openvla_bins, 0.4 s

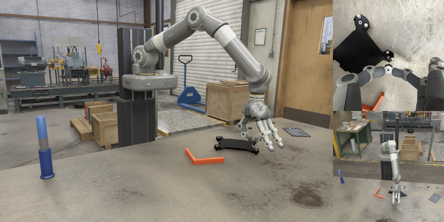R 380 126 1064, 0 98 22, 57 18 -80, 15, tips 0 -20 158, 30 113 167, 0 18 159, -30 109 169. Base. Camera 426, 0 -98 -22

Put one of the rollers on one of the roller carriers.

137 139 138 130 128 128 1 128 128 128 128 128 128 128 128 128 128 128 128 128 128 128
